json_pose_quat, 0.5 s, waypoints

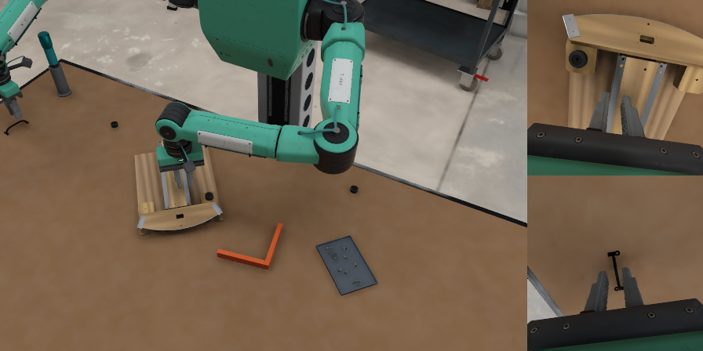R 534 -614 52, 0 0 -100, 19 98 0, 20. L 547 30 73, 0 0 -100, 66 -75 0, 17. Base. Camera 1224 630 1034, -60 -33 -73, -47 88 0
{"right": {"position": [0.534, -0.614, 0.052], "rotation": [0.000, 0.093, 0.996, 0.002], "gripper": 0.020}, "left": {"position": [0.547, 0.030, 0.073], "rotation": [0.001, 0.936, 0.352, 0.001], "gripper": 0.017}, "base": [0.000, 0.000, 0.000]}

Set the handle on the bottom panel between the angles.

{"right": {"position": [0.531, -0.614, 0.020]}}
